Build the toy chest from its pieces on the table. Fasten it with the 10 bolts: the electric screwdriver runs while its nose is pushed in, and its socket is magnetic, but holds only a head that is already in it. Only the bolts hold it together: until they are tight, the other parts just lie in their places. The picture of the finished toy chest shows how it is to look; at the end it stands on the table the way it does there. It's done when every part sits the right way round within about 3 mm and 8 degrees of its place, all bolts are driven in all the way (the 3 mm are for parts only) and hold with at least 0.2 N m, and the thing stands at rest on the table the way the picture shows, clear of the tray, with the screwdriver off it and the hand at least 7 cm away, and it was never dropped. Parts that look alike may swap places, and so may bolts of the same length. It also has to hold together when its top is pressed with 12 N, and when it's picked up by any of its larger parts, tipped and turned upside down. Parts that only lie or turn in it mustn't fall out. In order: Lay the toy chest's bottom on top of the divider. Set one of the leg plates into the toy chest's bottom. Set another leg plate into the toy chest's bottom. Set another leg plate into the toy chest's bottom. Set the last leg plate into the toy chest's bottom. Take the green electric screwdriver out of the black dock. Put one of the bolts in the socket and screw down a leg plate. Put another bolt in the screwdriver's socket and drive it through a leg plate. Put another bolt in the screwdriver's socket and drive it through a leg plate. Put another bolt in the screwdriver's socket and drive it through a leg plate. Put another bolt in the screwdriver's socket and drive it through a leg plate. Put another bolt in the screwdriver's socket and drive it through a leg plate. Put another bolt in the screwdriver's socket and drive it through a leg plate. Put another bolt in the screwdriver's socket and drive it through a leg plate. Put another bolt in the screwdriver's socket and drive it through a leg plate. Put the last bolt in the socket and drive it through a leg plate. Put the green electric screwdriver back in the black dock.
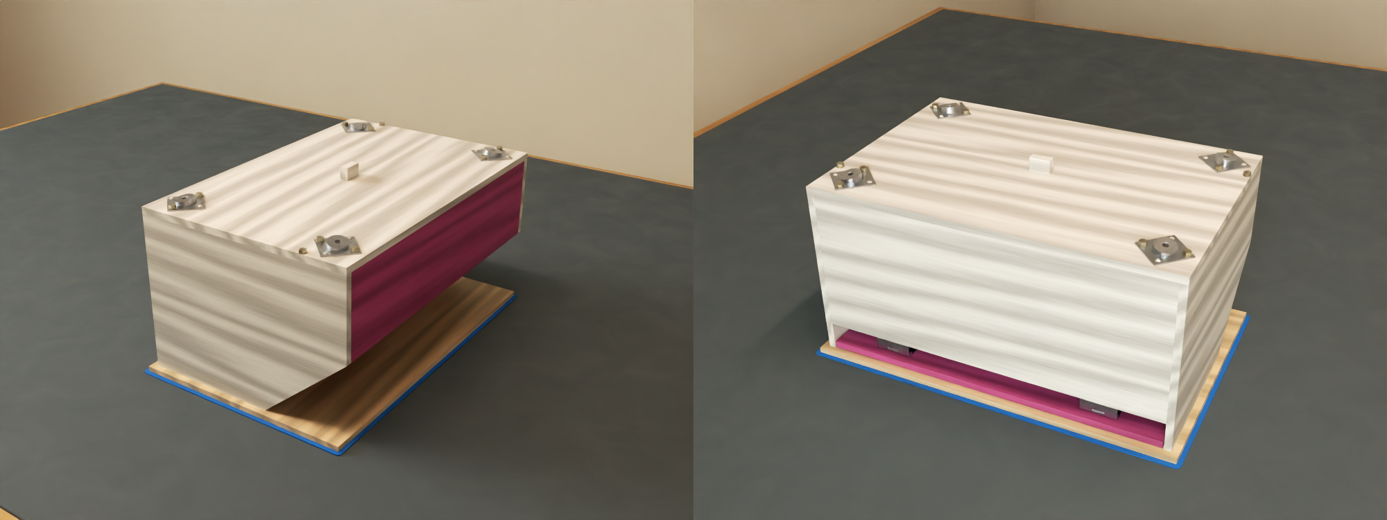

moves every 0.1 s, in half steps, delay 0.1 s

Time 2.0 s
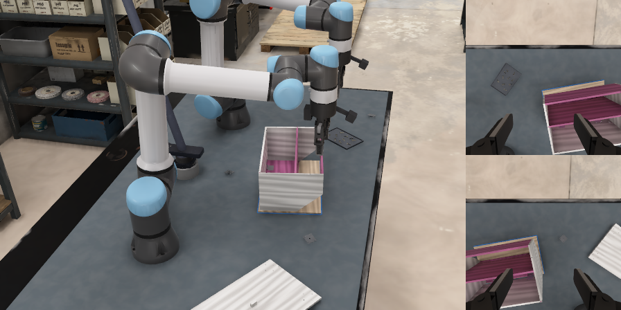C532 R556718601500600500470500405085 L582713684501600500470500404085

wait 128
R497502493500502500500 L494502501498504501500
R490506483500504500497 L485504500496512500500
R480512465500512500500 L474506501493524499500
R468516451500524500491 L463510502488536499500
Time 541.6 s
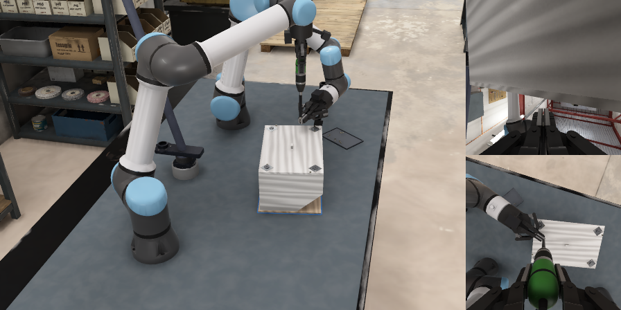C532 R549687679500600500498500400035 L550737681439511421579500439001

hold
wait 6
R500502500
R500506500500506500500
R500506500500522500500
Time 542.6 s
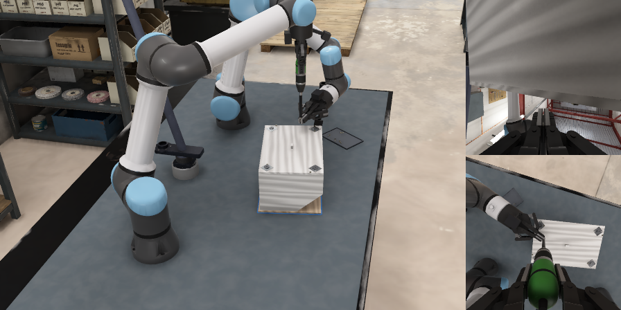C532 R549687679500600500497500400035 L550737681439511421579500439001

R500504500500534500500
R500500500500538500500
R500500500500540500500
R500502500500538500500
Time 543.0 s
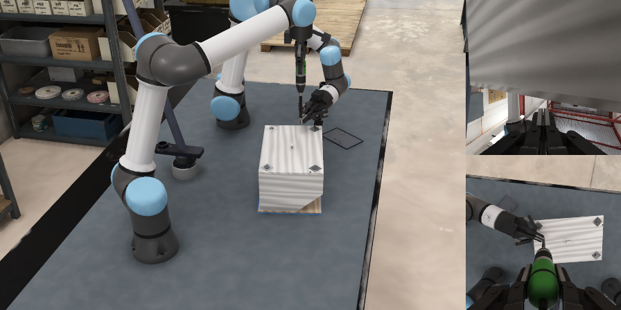C532 R549687679500600500473500404035 L550737681439511421579500439001

R499502498500538500500
R499502498500540500500
R502500499500538500500
R502500499500538500500
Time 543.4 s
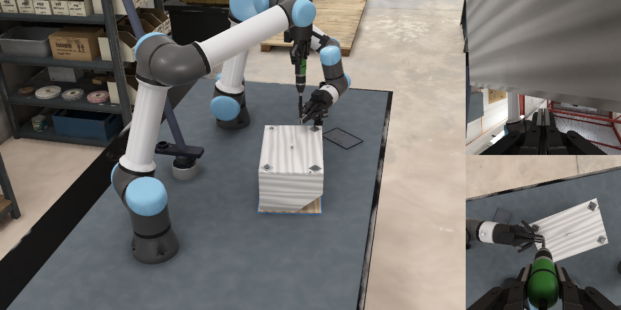C532 R549687679501600500446500416035 L550737681439511421579500439001

R502502499500538500500
R501500502500540500500
R501500502500540500500
R498500501500538500500
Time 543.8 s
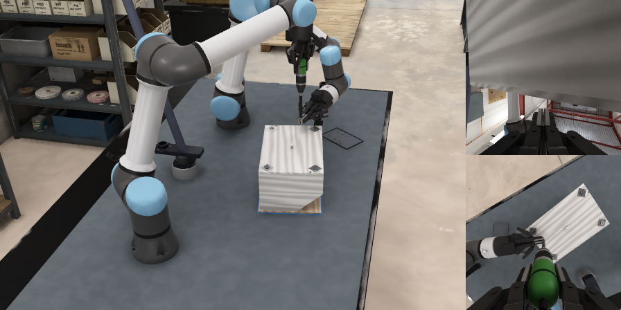C532 R549687679500600500424500435035 L550737681439511421579500439002

R498502501500538500500
R500502500500538500500
R499500498500538500500
R501500497500538500500
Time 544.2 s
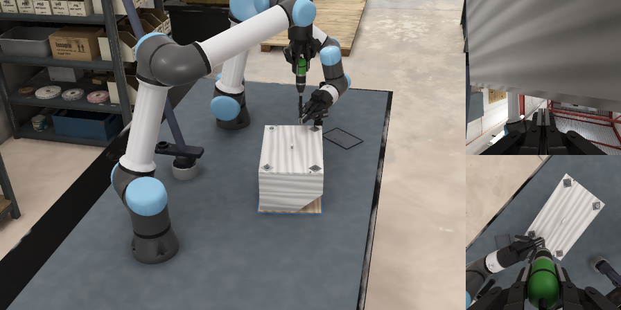C532 R549687679500600500409500460035 L550737681439511421579500439002

R500500500500530500500
R500500500500506500500
R500500500500492500500
R500500500500498500500
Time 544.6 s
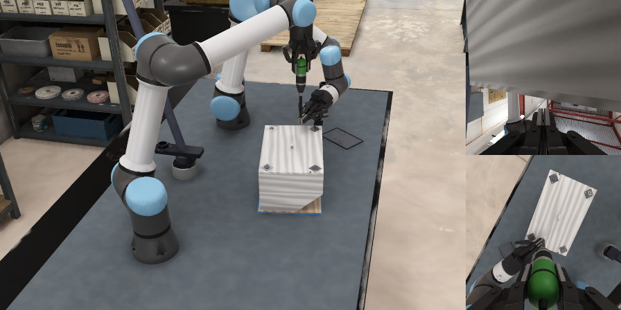C532 R549687679501600500404501472035 L550737681439511421579500439002

R500500500500504500500
R500500500500500500500
R500500500500496500500
hold
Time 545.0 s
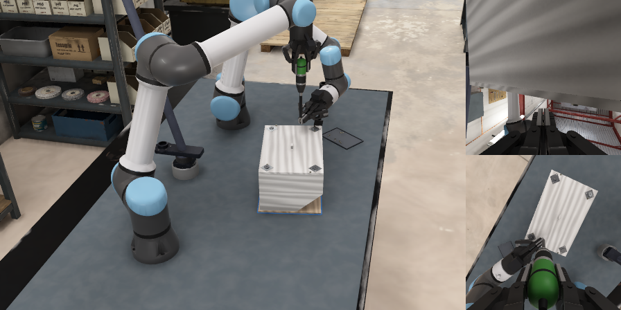C532 R549687679500600500404500472035 L550737681439511421579500439002

hold
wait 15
R500502500500496500500
R500502500500490500500
R500502500500490500500
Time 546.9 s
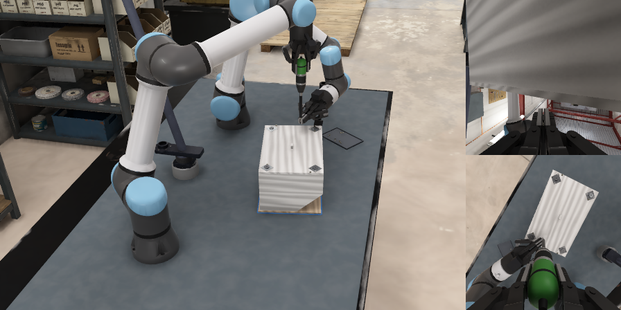C532 R549687679501600500405501470035 L550737681439511421579500439002

hold
R501502502500506500500
R499500503500516500500
R498502501500516500500
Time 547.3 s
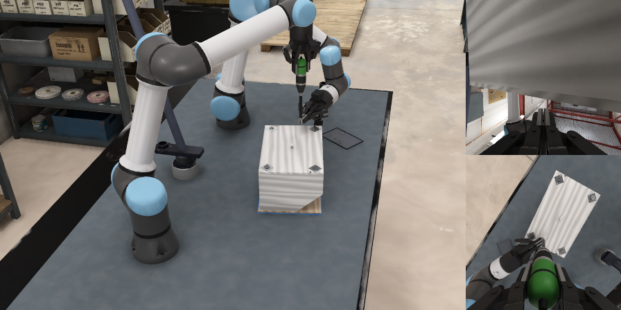C532 R549688679500600500405500470035 L550737681439511421579500439002

R499502498
R501502497500496500500
R501500497500486500500
R502500499500488500500
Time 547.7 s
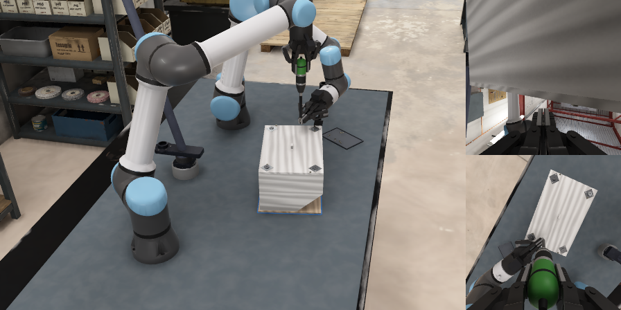C532 R549688679501600500404501472035 L550737681439511421579500439002

hold
R501502502500502500500
R501502502500506500500
hold
